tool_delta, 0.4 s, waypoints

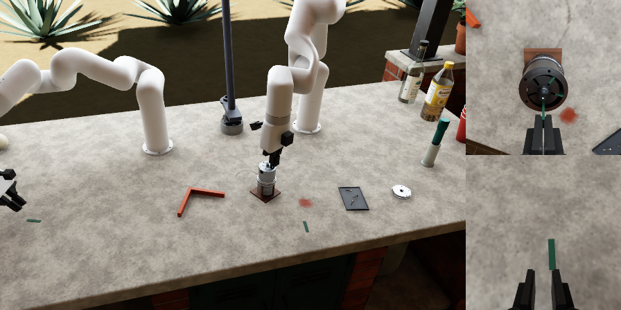R -696 864 877, 60 80 -8, -13 0 -99, 17. L 139 757 978, 1 100 0, 74 0 67, 1. Camera 930, 0 61 80, 100 0 0

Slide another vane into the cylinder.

R500500500 L499498518500500500499
